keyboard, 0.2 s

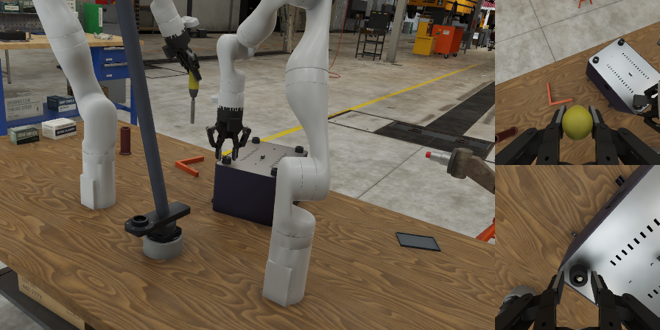R -21 438 1265, 0 100 0, 95 0 33, 41. L -153 242 1458, 43 87 26, 52 0 -86, 34. Camera 627, 3 35 94, 100 -10 0

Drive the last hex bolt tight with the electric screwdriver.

R> x26 L> x33
